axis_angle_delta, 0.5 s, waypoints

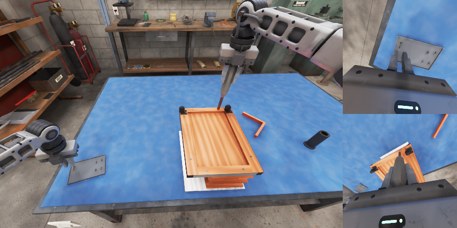R 584 -220 1089, 1 0 -100, -21 -98 0, 29. L 374 423 823, -4 13 -99, 30 -94 -13, 12. Base. Head 0 45. Camera 120 0 1364, 71 0 -71, 0 -100 0

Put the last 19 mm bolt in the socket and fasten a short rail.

right position: 0.0 0.0 -0.8; rotation: 0.64 0.76 0.04 0.5; gripper: 0.0
left position: 0.1 0.5 -3.0; rotation: 0.25 0.97 0.02 0.1
base: 0.0 0.0 0.0
head: -0.1 0.0
